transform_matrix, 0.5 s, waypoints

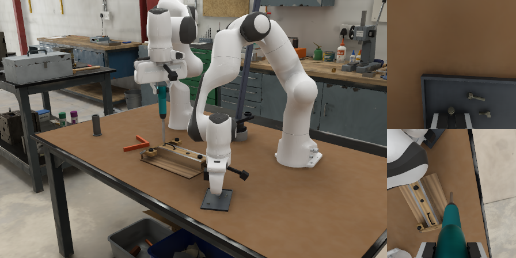R 559 78 365, 0 0 -100, 97 -26 0, 35. L 510 315 16, 0 0 -100, 81 59 0, 9. Camera 1456 1134 686, -67 -67 -33, -70 71 -1
right matrix: 0.259 0.966 0.001 0.559 0.966 -0.259 0.001 0.078 0.002 0.001 -1.000 0.365; gripper: 0.035
left matrix: -0.590 0.807 -0.002 0.510 0.807 0.590 0.000 0.315 0.001 -0.001 -1.000 0.016; gripper: 0.009

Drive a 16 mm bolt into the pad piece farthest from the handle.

right matrix: 0.258 0.966 0.004 0.559 0.966 -0.258 0.004 0.078 0.005 0.003 -1.000 0.366; gripper: 0.000
left matrix: -0.583 0.813 -0.001 0.510 0.813 0.583 0.001 0.315 0.001 0.000 -1.000 0.016; gripper: 0.000
